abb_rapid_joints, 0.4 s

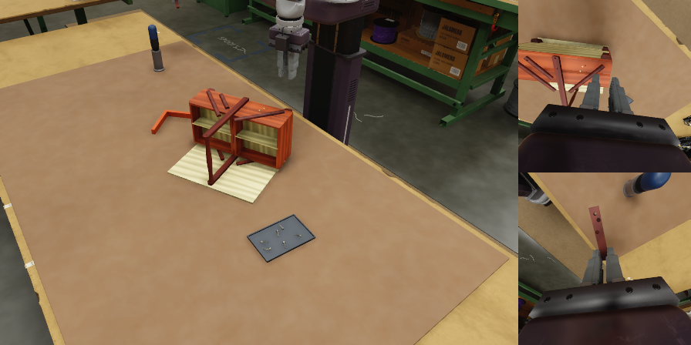R joints 61 39 15 99 0 25 51, 260 -547 260, 2 -3 -100, 92 -39 2, 12. L joints 22 10 43 102 0 25 0, 359 307 292, 0 0 -100, -37 93 0, 20. Torso joints 857. Base. Camera 1036 1094 802, -45 -62 -64, -80 59 0
T_ROB_R: MoveAbsJ [61.1,38.9,15.1,99.0,0.1,25.0,51.4], vmax, fine, tool0;
T_ROB_R: g_MoveTo 12.1;
T_ROB_L: MoveAbsJ [21.7,9.8,42.8,102.1,0.1,25.1,0.4], vmax, fine, tool0;
T_ROB_L: g_MoveTo 20.4;
Set_torso [857.1];
Set_base [0.0,0.0,0.0];

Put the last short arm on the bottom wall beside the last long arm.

T_ROB_R: MoveAbsJ [49.2,31.2,18.8,107.3,0.5,12.1,48.2], vmax, fine, tool0;
T_ROB_R: g_MoveTo 2.7;
T_ROB_L: MoveAbsJ [21.7,9.8,42.8,102.2,0.2,25.1,0.2], vmax, fine, tool0;
Set_base [-0.1,0.0,0.0];
